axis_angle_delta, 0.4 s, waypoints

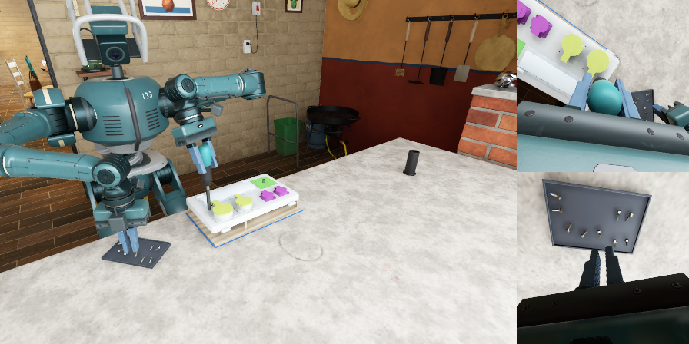R 501 -138 50, 0 0 -100, 48 88 0, 10. L 494 89 204, 32 11 -94, 35 -94 1, 35. Base. Camera 1163 -209 530, -74 51 -43, 57 82 -1

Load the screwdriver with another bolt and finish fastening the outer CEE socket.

right position: 0.0 0.0 0.0; rotation: 0.97 -0.24 0.01 0.5
left position: 0.0 0.0 -0.6; gripper: 0.0
base: 0.0 0.0 0.0
